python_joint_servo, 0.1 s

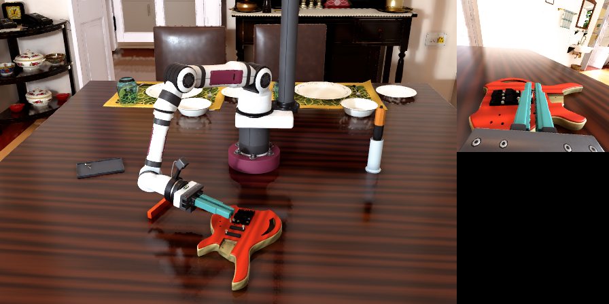R joints 42 72 88 40 106 -17, 419 -61 826, 44 89 -13, 90 -45 2, 6. Camera 1430 4 1467, -90 -6 -42, -6 100 -1
arm.servo_j([0.727, 1.263, 1.542, 0.690, 1.858, -0.290])
arm.gripper.move(0.006)

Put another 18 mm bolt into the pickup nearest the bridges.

arm.servo_j([0.727, 1.271, 1.536, 0.691, 1.861, -0.302])
arm.gripper.move(0.004)
